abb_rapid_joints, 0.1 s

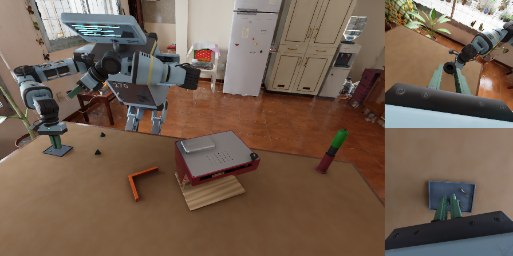R joints 115 44 -99 104 -107 71 50, 543 -199 27, 20 5 -98, 25 -97 0, 8. L joints 131 38 -81 102 -71 49 -8, 547 11 343, 25 -78 -57, -95 -31 1, 28. Torso joints 356. Base. Camera 1137 600 649, -82 -15 -55, -20 98 3
T_ROB_R: MoveAbsJ [114.9,43.7,-98.9,104.3,-106.8,70.6,50.1], vmax, fine, tool0;
T_ROB_R: g_MoveTo 8.3;
T_ROB_L: MoveAbsJ [131.3,38.0,-80.6,102.0,-71.5,48.8,-7.6], vmax, fine, tool0;
T_ROB_L: g_MoveTo 28.0;
Set_torso [355.5];
Set_base [0.0,0.0,0.0];

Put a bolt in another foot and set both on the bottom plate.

T_ROB_R: MoveAbsJ [118.1,45.4,-97.0,105.8,-101.8,71.3,46.2], vmax, fine, tool0;
T_ROB_R: g_MoveTo 0.0;
T_ROB_L: MoveAbsJ [131.1,38.0,-80.7,102.0,-71.6,48.6,-7.6], vmax, fine, tool0;
T_ROB_L: g_MoveTo 0.0;
Set_torso [357.0];
Set_base [0.0,0.1,0.0];
